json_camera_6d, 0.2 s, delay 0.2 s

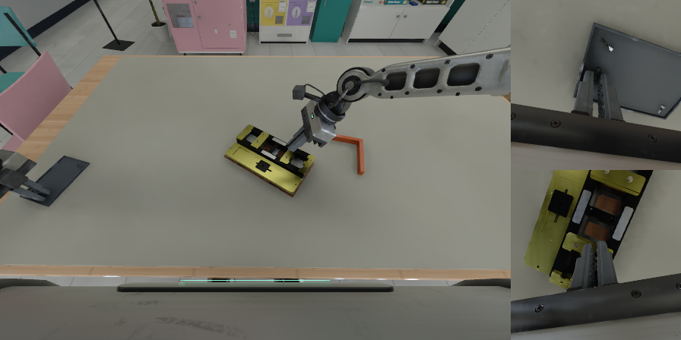R 107 -71 524, -46 48 74, 0 -84 55, 6. L -579 65 496, 0 54 84, 21 -82 53, 8. Base. Head 0 57. Camera 466, 0 -55 -84
{"right": {"position": [0.107, -0.071, 0.524], "rotation": [-0.886, -0.256, -0.386, 0.004, -0.838, 0.546], "gripper": 0.006}, "left": {"position": [-0.579, 0.065, 0.496], "rotation": [-0.978, -0.176, 0.113, 0.209, -0.823, 0.528], "gripper": 0.008}, "base": [0.000, 0.000, 0.000], "head": [0.000, 0.994]}

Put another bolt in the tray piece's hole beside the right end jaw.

{"right": {"position": [0.107, -0.070, 0.525], "rotation": [-0.886, -0.256, -0.386, 0.004, -0.837, 0.547], "gripper": 0.000}, "left": {"position": [-0.579, 0.067, 0.497], "rotation": [-0.978, -0.176, 0.114, 0.210, -0.822, 0.530], "gripper": 0.009}, "base": [0.000, 0.000, 0.000], "head": [0.000, 0.994]}
